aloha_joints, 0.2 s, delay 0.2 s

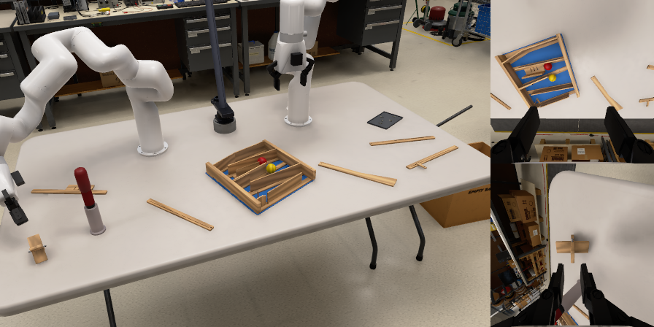R joints -26 41 -43 99 79 75 -28, 487 -761 110, 65 29 -70, -69 -15 -70, 24. L joints 50 -25 -15 126 -7 79 -142, 363 146 316, 0 0 -100, 0 100 0, 89. Camera 1566 -414 833, -81 26 -53, 33 94 -4
[0.881, -0.440, -0.270, 2.196, -0.116, 1.373, -2.483, 1.00, -0.447, 0.709, -0.747, 1.726, 1.373, 1.309, -0.492, 0.27]

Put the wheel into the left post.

[0.881, -0.440, -0.270, 2.196, -0.116, 1.374, -2.483, 1.00, -0.430, 0.768, -0.692, 1.711, 1.440, 1.247, -0.513, 0.27]
